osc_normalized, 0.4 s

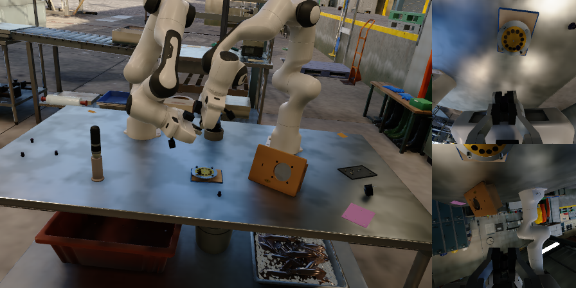R 423 -50 960, -34 85 -40, -94 -31 14, 10. L 423 -34 989, -10 -27 -96, 97 19 -15, 10. Camera 1668 50 1460, -91 -2 -40, -6 99 9

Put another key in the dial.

[0.000, 0.000, 0.000, 0.000, 0.000, 0.000, 0.40, 0.000, 0.000, 0.000, 0.000, 0.000, 0.000, 0.99]
